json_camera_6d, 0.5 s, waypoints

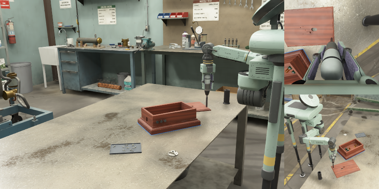R 428 -55 1785, 3 96 27, 99 -7 12, 35. Base. Camera 1359, -3 -96 -27
{"arm": {"position": [0.428, -0.055, 1.785], "rotation": [-0.132, -0.260, 0.957, 0.991, -0.066, 0.118], "gripper": 0.035}, "base": [0.000, 0.000, 0.000]}

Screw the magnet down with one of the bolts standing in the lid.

{"arm": {"position": [0.409, -0.094, 1.760], "rotation": [-0.228, -0.253, 0.940, 0.973, -0.090, 0.212], "gripper": 0.000}, "base": [0.000, 0.000, 0.000]}
